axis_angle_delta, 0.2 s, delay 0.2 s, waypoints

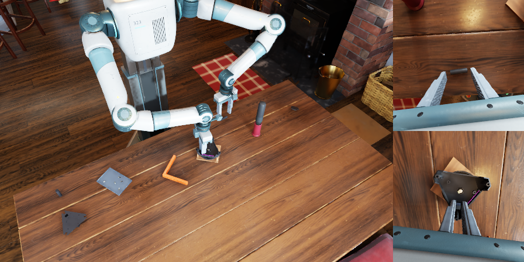R 547 40 60, 0 -2 -100, 98 -18 1, 16. L 378 283 47, 0 0 -100, 9 -100 0, 62. Base. Camera 1318 -409 1220, -58 31 -75, 49 87 -2

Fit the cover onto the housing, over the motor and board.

right position: 0.4 -1.4 3.0; rotation: 0.96 -0.27 0.08 0.1; gripper: 5.6
left position: 0.0 -0.1 -0.1; rotation: 0.00 -0.51 0.86 0.2
base: 0.0 0.0 0.0
